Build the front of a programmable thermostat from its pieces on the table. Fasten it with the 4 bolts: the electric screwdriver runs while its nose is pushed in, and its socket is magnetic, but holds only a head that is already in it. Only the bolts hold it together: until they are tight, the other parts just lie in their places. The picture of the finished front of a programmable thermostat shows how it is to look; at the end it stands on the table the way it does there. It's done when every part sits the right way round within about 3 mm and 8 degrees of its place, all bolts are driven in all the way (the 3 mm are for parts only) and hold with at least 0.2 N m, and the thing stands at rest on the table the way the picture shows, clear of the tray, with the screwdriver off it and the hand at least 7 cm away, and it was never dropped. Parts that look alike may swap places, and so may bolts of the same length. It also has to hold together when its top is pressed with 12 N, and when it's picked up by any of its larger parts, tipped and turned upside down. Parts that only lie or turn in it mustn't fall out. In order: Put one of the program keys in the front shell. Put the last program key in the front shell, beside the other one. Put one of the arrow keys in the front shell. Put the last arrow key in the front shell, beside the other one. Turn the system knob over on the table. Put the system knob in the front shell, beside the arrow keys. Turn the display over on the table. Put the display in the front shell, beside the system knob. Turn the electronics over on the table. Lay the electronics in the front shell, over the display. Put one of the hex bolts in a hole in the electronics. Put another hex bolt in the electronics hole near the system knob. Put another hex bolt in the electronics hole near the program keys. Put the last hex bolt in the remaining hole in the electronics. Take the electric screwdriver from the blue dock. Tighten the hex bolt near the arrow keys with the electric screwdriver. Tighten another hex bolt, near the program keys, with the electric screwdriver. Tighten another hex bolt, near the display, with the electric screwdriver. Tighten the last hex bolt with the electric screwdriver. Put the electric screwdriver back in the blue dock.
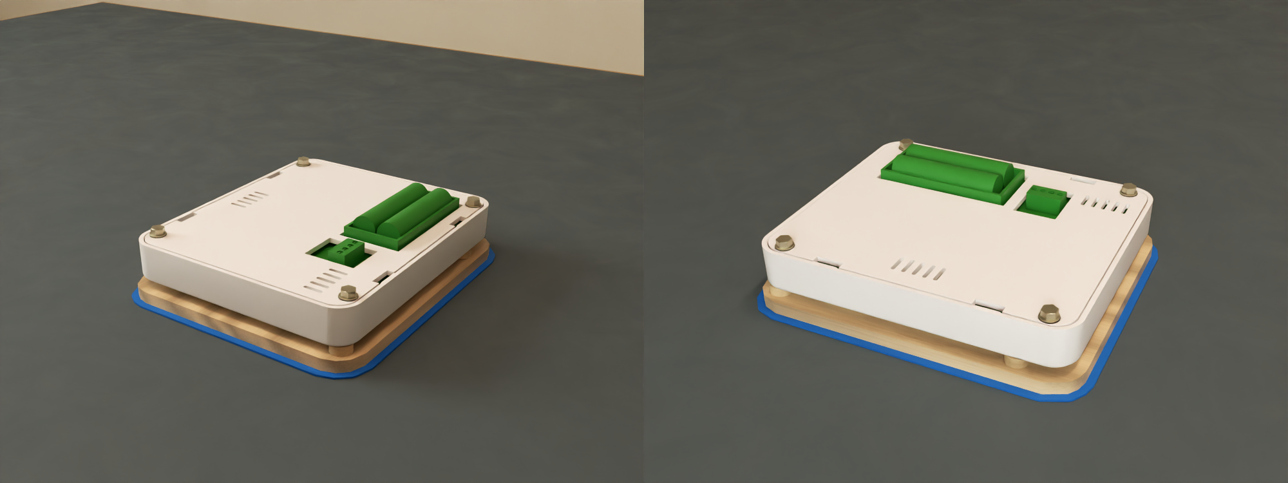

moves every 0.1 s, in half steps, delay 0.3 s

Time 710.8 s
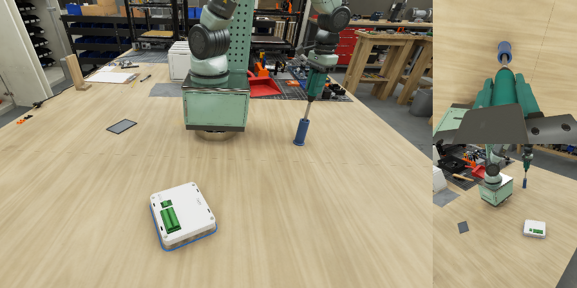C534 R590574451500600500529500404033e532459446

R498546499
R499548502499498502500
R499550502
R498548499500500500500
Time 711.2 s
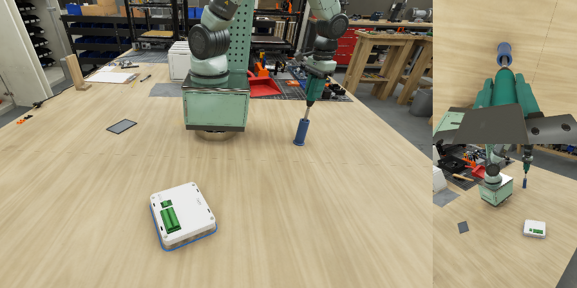C534 R590580451500600500529500404033e535461444

R498544499
R500536500
R500524500
R500516500
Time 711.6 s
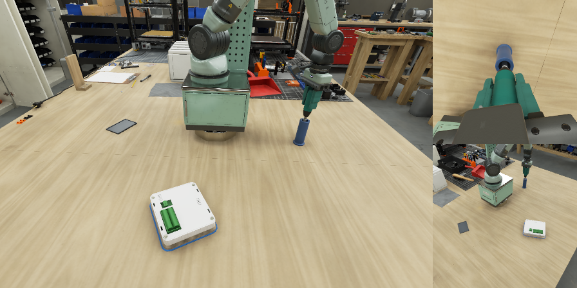C534 R590591451499600500530500405033e542466443

R498512499
R500510500
R498506499
hold
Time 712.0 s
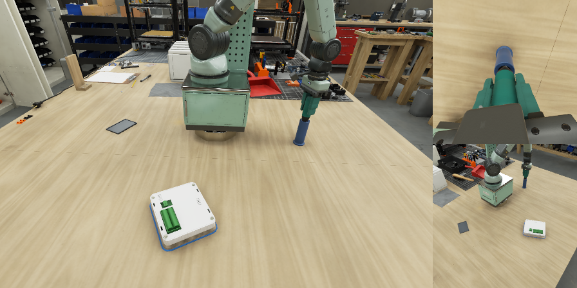C534 R590596451500600500530500405033e546470442

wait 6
R497502498499500502524
hold
hold
R498502499
hold
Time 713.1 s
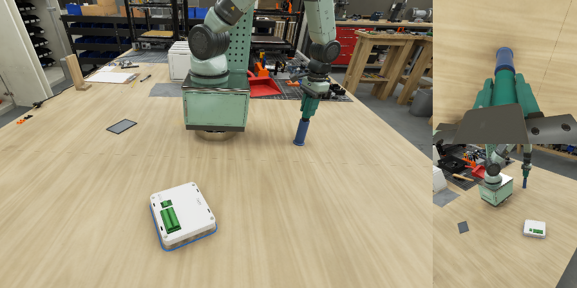C534 R590597451500600501530500405033e547470442

hold
R500492500
R500472500
R502448501
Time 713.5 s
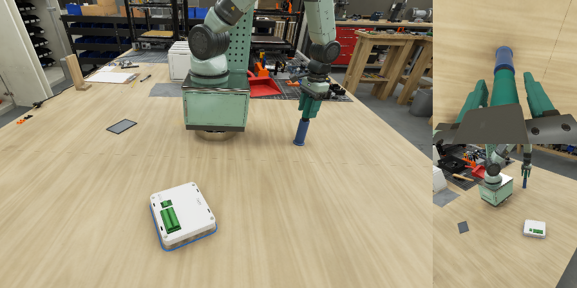C534 R590598451499600500530500405057e547470442

R502426501
R502414501
R500412500
R500420500
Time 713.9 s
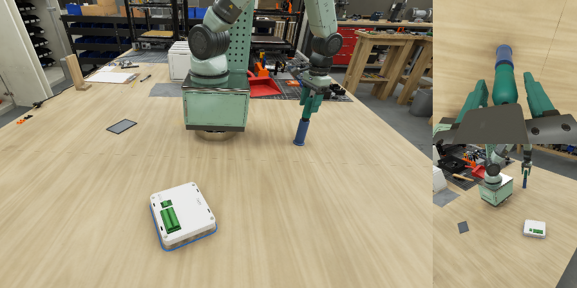C534 R590590451500600500530500405057e543467443

R498438499
R498460499
R500480500
hold
